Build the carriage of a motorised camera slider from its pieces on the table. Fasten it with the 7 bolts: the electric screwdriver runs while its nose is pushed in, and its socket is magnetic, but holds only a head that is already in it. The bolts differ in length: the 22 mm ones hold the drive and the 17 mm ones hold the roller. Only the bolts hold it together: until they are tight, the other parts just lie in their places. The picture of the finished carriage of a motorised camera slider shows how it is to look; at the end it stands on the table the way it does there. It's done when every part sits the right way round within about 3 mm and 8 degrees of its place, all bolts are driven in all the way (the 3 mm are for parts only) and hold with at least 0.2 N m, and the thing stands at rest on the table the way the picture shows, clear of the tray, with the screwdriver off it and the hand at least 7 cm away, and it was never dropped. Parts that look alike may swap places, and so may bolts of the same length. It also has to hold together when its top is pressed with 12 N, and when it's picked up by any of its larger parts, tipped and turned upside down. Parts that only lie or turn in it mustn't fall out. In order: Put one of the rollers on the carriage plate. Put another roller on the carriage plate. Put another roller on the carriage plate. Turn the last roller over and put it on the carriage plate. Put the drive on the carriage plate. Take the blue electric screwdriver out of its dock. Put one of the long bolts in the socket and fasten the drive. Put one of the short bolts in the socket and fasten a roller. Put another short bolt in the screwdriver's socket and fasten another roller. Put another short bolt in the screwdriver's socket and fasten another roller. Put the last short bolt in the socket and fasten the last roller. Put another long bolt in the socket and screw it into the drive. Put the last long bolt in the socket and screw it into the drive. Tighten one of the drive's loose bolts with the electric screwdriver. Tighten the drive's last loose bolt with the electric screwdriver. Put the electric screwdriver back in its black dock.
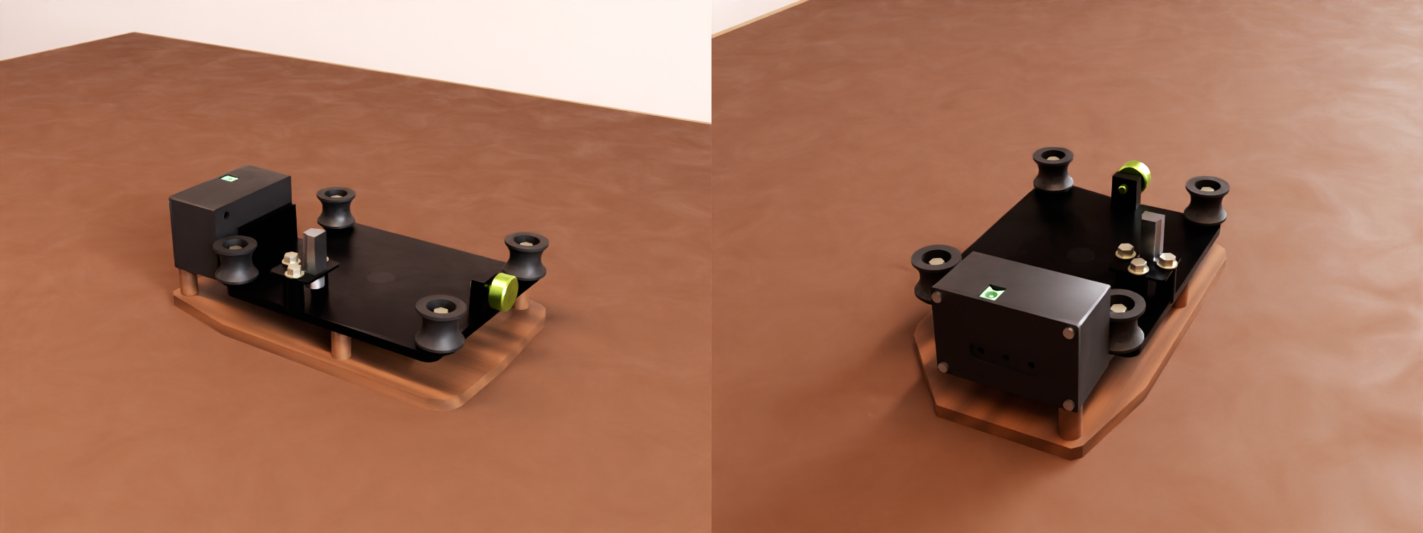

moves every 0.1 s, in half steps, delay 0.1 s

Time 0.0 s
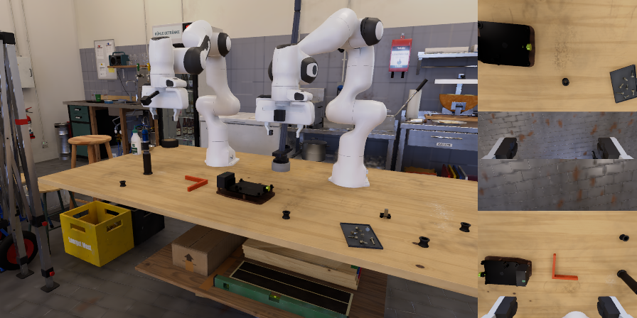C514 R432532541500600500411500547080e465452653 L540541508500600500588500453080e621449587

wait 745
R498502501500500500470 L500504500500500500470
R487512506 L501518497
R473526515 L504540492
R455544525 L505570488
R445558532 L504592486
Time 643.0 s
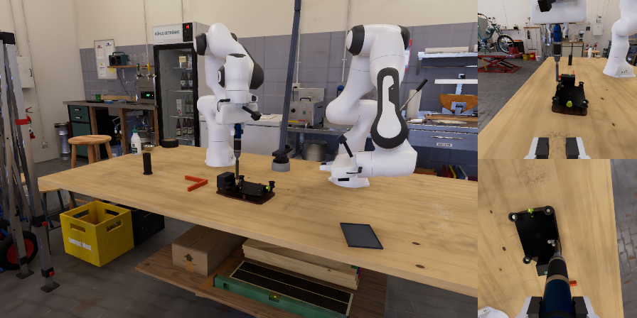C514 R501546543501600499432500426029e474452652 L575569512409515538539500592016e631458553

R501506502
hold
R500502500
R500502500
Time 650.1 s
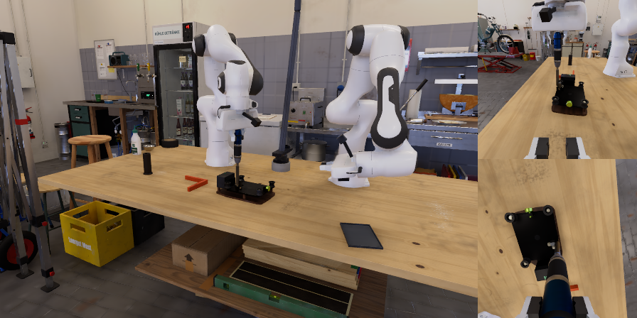C514 R501552543501600499432500426029e472453649 L575569512409515538539500592016e631458553

hold
hold
hold
hold
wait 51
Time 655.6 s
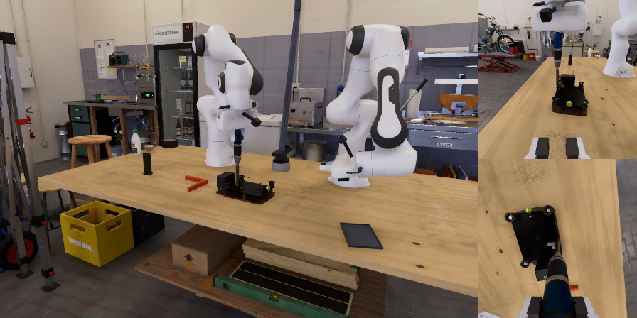C514 R501552543501600499432500426029e472453649 L575569512409515538539500592016e631458553

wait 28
R500500500
R500502500
R500506500
R501508502
R501510502
hold
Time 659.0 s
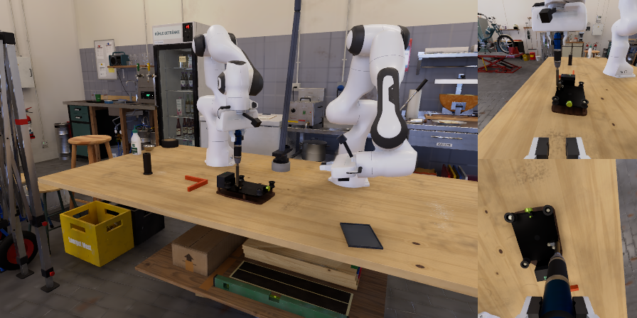C514 R501552543501600499432499426029e472453649 L575569512409515538539500592016e631458553

R501508502
hold
R500508500
R500508500
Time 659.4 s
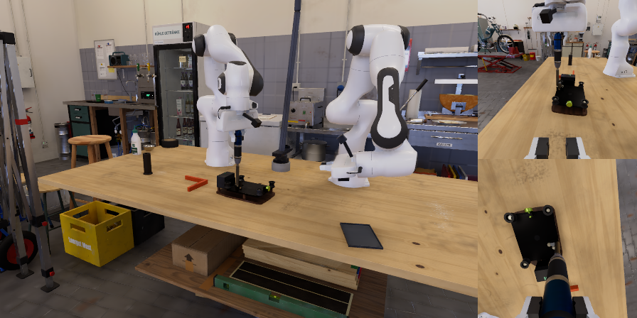C514 R501553543501600498432499426029e472453649 L575569512409515538539500592016e631458553

hold
hold
R500508500
hold
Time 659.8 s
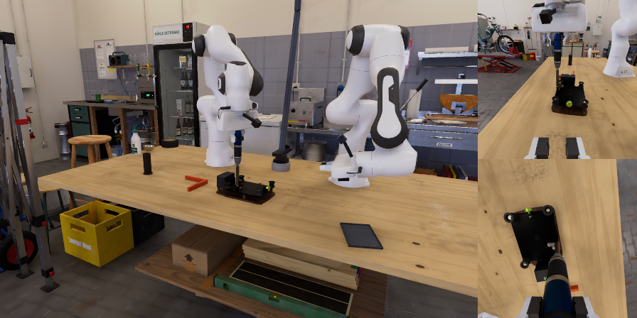C514 R501553543501600499432499426029e472453649 L575569512409515538539500592016e631458553

R498508501
R499508503
hold
hold
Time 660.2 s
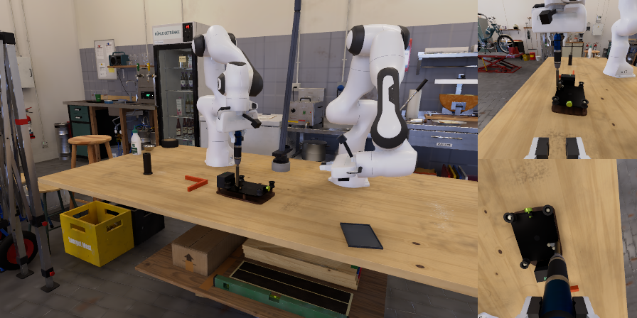C514 R501553543501600499432500426029e472453649 L575569512409515538539500592016e631458553

R500508500
hold
hold
R501508502
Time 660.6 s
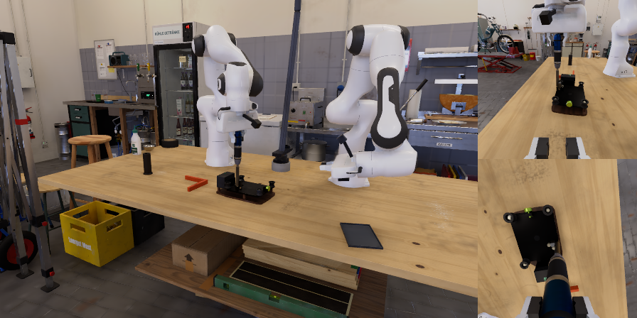C514 R501553543501600499432500426029e472453648 L575569512409515538539500592016e631458553

hold
hold
R500508500
hold
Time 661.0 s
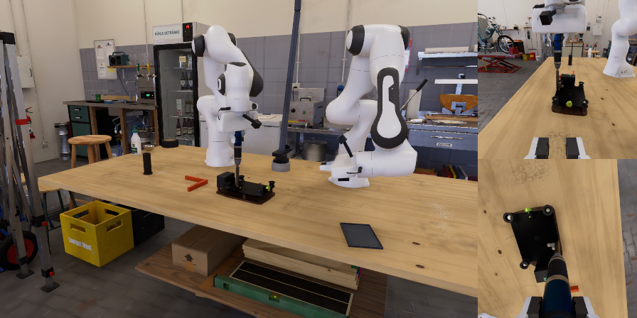C514 R501554543501600499432499426029e472453648 L575569512409515538539500592016e631458553

hold
hold
hold
hold
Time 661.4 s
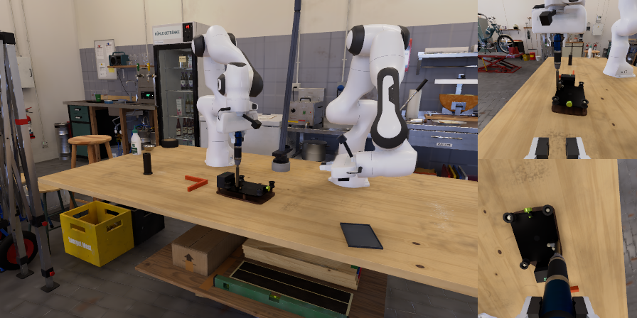C514 R501554543501600499432500426029e472453648 L575569512409515538539500592016e631458553

hold
hold
hold
R498508501
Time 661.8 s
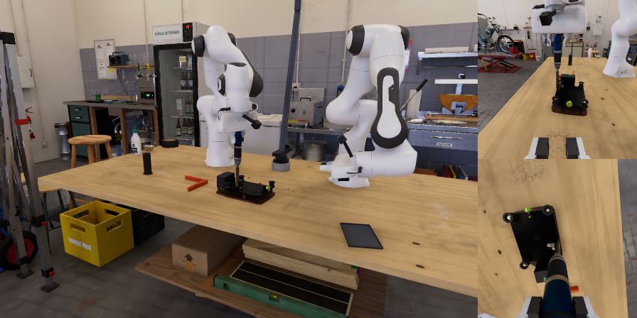C514 R501554543501600499432500426029e472453648 L575569512409515538539500592016e631458553

hold
hold
hold
hold
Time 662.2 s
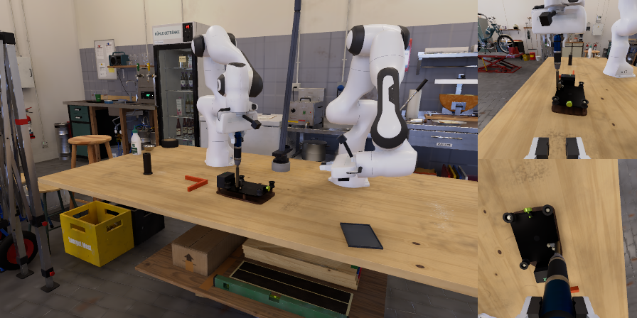C514 R501554543501600499432500426029e472453648 L575569512409515538539500592016e631458553

R500508500
hold
hold
hold
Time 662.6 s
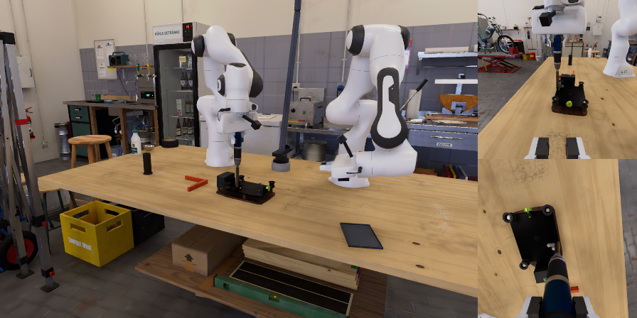C514 R501554543501600499432500426030e472453648 L575569512409515538539500592016e631458553

hold
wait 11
R501504502
R501498502500498500500
R501494502500496500500
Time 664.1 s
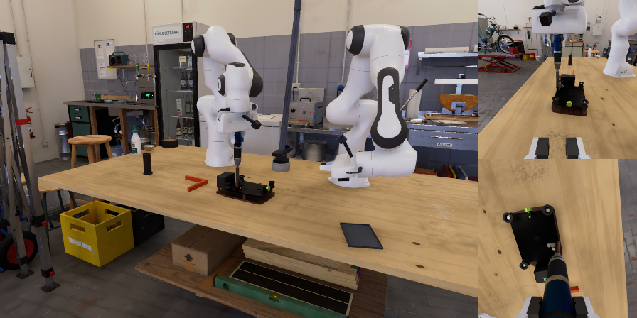C514 R501554543501600499432500426030e472453648 L575569512409515538539500592016e631458553

hold
R498496501
R500494500
R500492500
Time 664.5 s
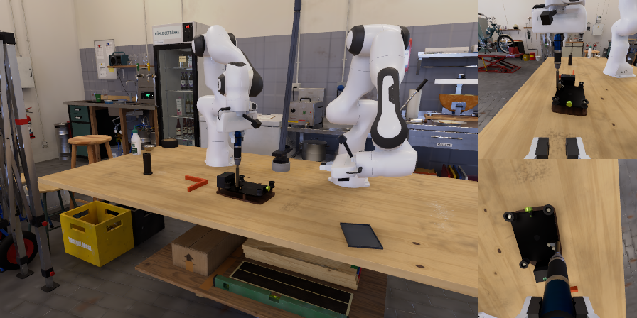C514 R501554543501600498434500425030e472453649 L575569512409515538539500592016e631458553

R500492500
R500492500
R500494500
R500494500
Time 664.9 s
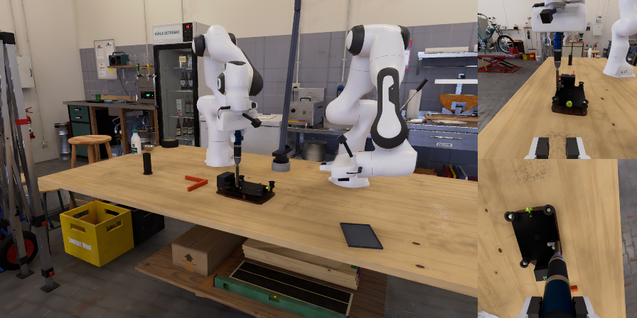C514 R501552543501600499434500425030e472453649 L575569512409515538539500592016e631458553

hold
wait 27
R500496500
R501486502
R501472502
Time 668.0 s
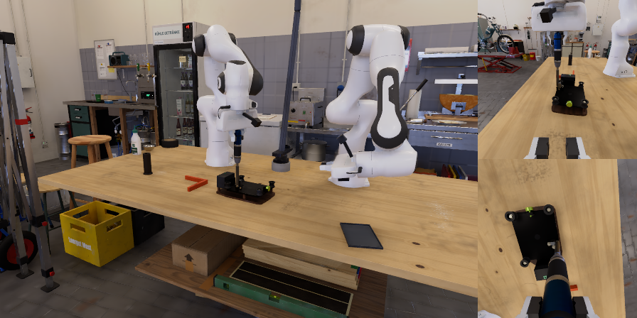C514 R501552543501600499434500425030e472453649 L575569512409515538539500592016e631458553

R505466509
R512470517500502500500
R518482524500504500500
R514494523
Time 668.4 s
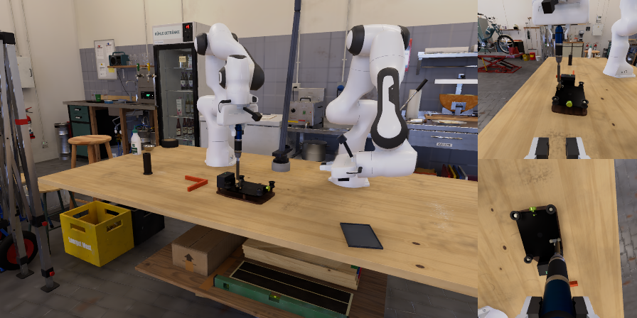C514 R502546545501600499433500426030e475451654 L575569512409515538539500592016e631459553

R509500514
R504498505
hold
hold
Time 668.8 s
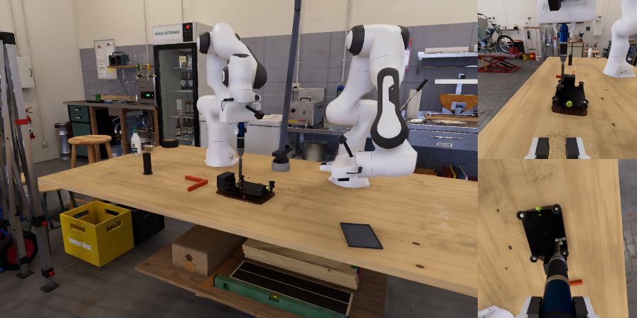C514 R504546548501600499432500426030e477450657 L575569512409515538539500592016e631459553

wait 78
R500500500
R502506499
R503514501
R503520501
R500518500
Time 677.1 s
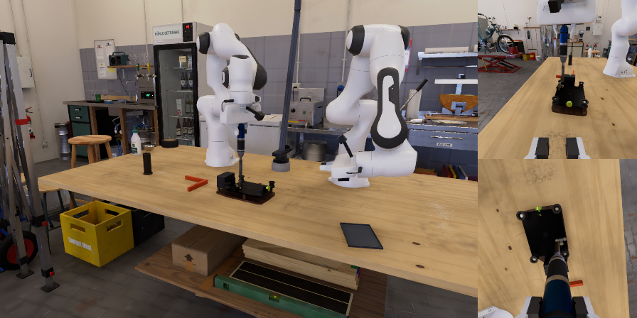C514 R504547548501600499432500426030e477451656 L575569512409515538539500592016e631458553

R499512498
R499506498
hold
R500500500
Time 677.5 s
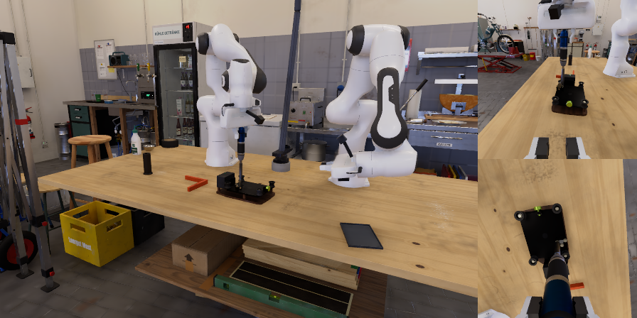C514 R505551548501600499432500426030e476451654 L575569512409515538539500592016e631458553

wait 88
R500500500
hold
R500502500
hold
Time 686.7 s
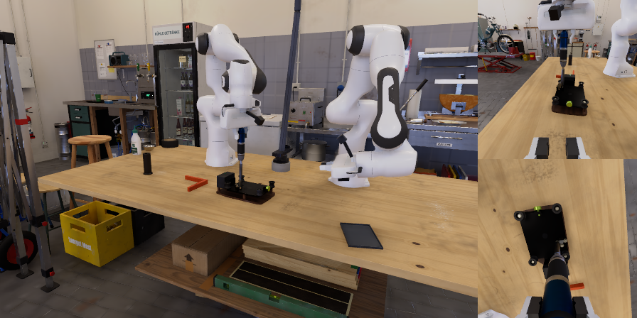C514 R505551548501600499432500426030e476451654 L575569512409515538539500592016e631458553

R500502500
hold
R500502500
hold
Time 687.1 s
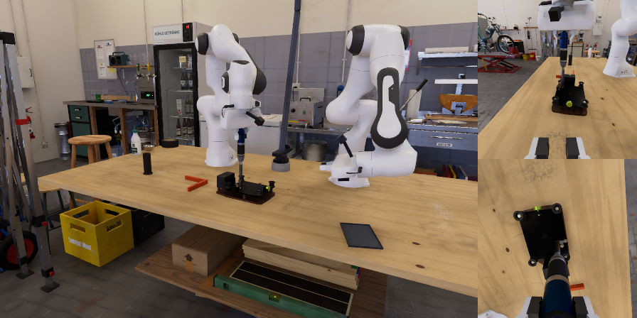C514 R505552548501600499432500426030e475451654 L575569512409515538539500592016e631458553

R500502500
R500502500
R501502502
R501502502
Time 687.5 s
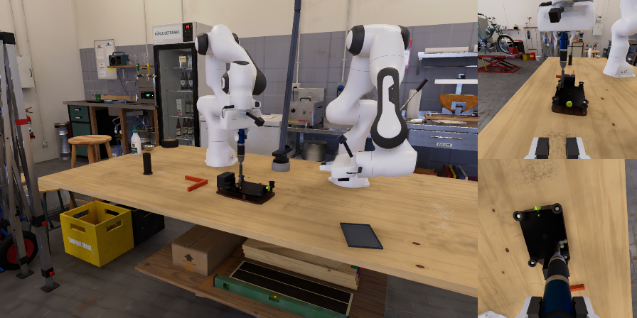C514 R505552548501600499432500426030e475451653 L575569512409515538539500592016e631458553

R500502500
R500504500
R500508500
hold
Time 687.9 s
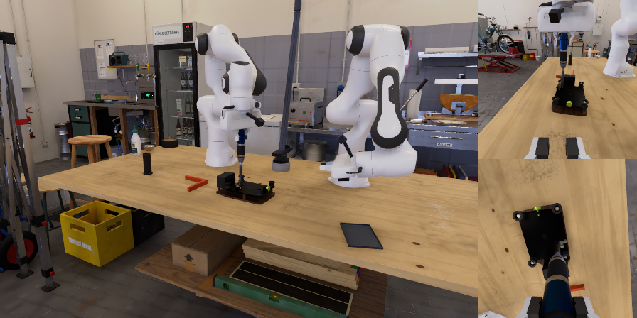C514 R505553548501600499432500426030e475451653 L575569512409515538539500592016e631458553

R499508503
R499508503
R498510501
hold
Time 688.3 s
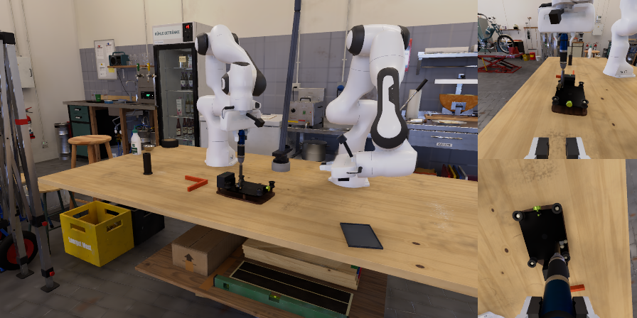C514 R505553548501600499432499426030e475451653 L575569512409515538539500592016e631458553

hold
R501508502
hold
hold
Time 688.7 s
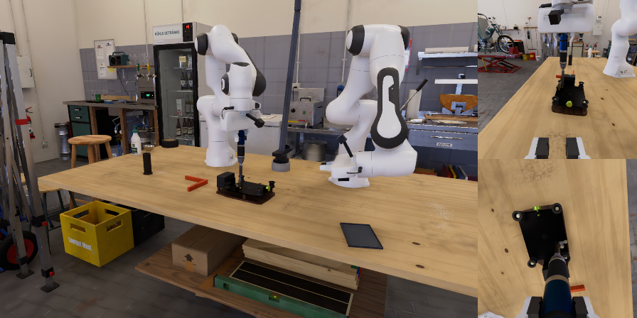C514 R505553548501600499432500426030e475451653 L575569512409515538539500592016e631458553

R499508503
hold
hold
hold
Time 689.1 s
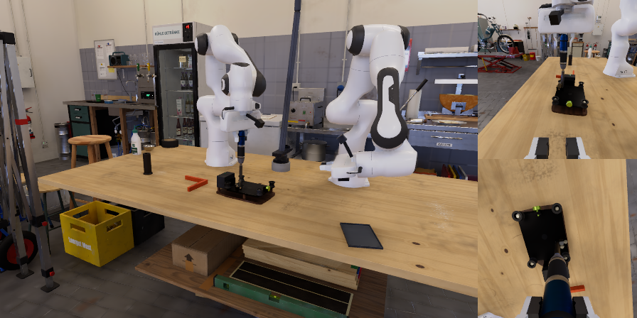C514 R505554548501600498432499426030e475451653 L575569512409515538539500592016e631458553

R498508501
hold
hold
R499508503
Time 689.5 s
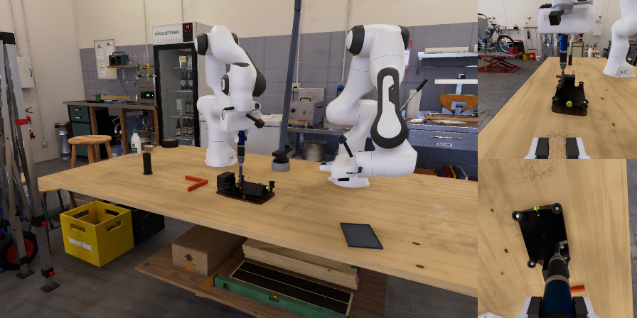C514 R505554548501600499432500426030e475452652 L575569512409515538539500592016e631458553

hold
hold
hold
R500508500
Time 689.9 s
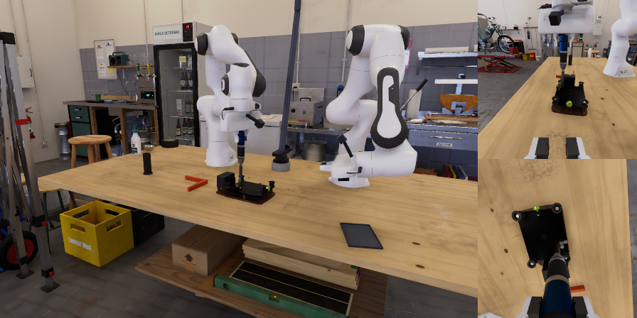C514 R505554548501600499432500426029e475452652 L575569512409515538539500592016e631458553

hold
hold
hold
R500508500
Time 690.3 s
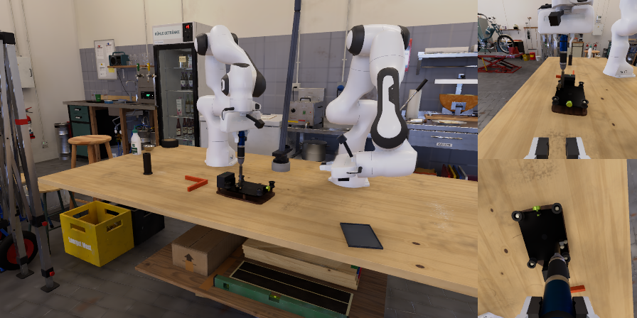C514 R505554548501600499432500426029e475452652 L575569512409515538539500592016e631458553

hold
hold
hold
hold
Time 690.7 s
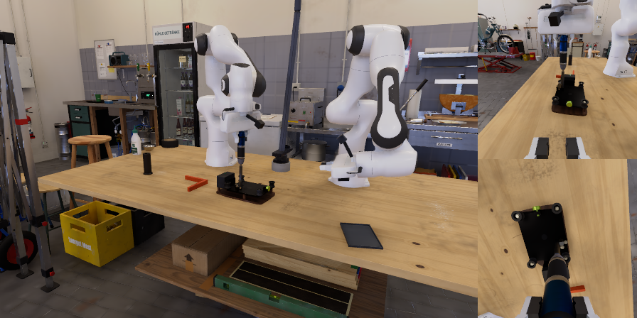C514 R505554548501600499432500426030e475452652 L575569512409515538539500592016e631458553

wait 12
R499506503
R501500502500498500500
R501494502500496500500
R501496502
R501496502
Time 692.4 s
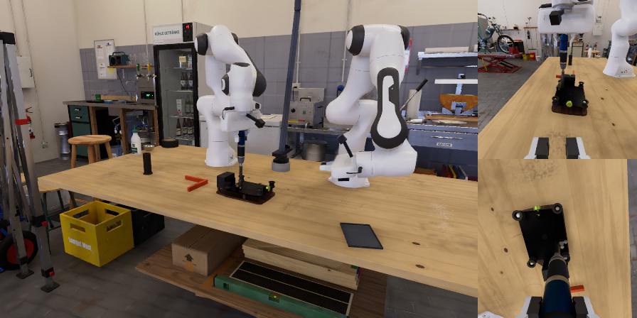C514 R505554548501600499433500425030e475452652 L575569512409515538539500592016e631458553

R500494500
hold
R500494500
R500494500
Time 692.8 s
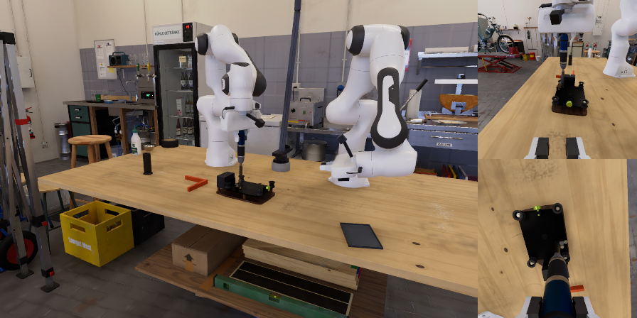C514 R505553548501600499434499425030e475451653 L575569512409515538539500592016e631458553

R500492500
R500492500
hold
hold
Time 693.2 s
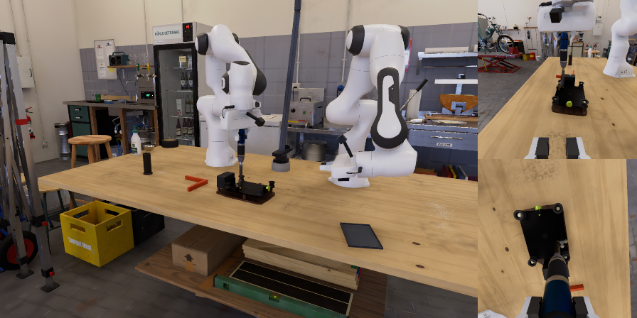C514 R505552548501600499434500425030e475451653 L575569512409515538539500592016e631458553

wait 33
R500496500
R500486500
R497472499
R491466497
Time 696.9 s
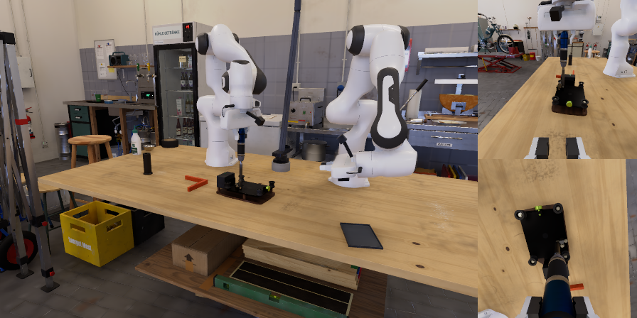C514 R505551548501600499434500425030e476451654 L575569512409515538539500592016e631458553

R484468497500502500500
R478480496500504500500
R478492496
R485500498
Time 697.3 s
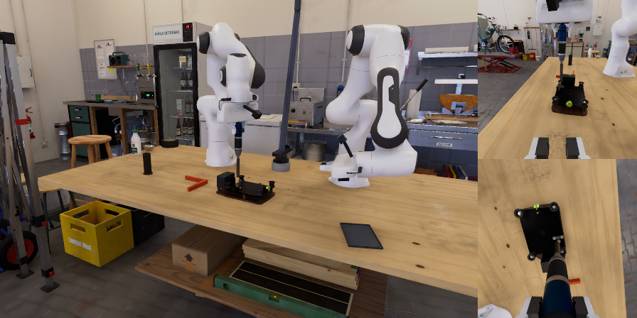C514 R501545548501600499432500426030e477450657 L575569512409515538539500592016e631458553

hold
hold
hold
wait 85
R500506500
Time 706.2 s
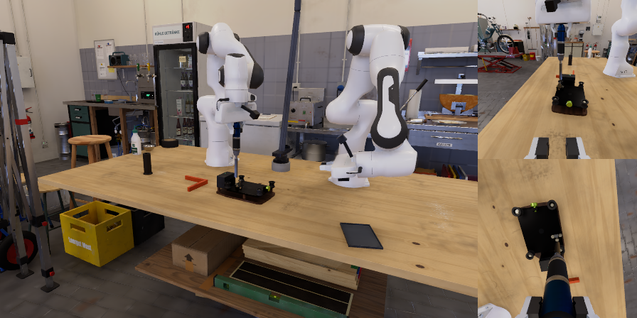C514 R500546547501600499432500426030e477450657 L575569512409515538539500592016e631458553

R500514500
R502520499
R502520499
R502514499
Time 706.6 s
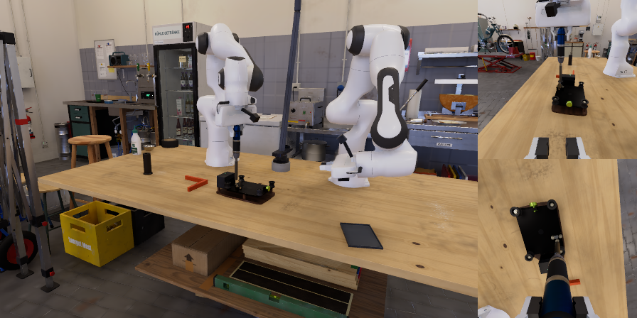C514 R500549547501600499432500426030e476451655 L575569512409515538539500592016e631458553

R502508499
hold
R500502500
hold
